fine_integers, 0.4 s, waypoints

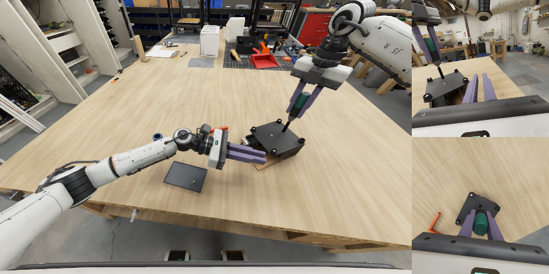R 552 -327 191, 0 -1 -100, -75 -67 0, 30. L 395 -178 126, -18 -97 -14, -98 18 0, 14. Base. Head 0 48. Camera 148 0 501, 67 0 -74, 0 -100 0
55181,-32662,19110,28632,-12841,78,3001,39480,-17844,12627,11656,-13983,10148,1434,0,0,0,-17,8386

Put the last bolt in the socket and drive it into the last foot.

55204,-32678,19305,28694,-12851,17,0,39448,-17949,13423,11669,-13968,10124,1434,-4,4,3,-9,8383
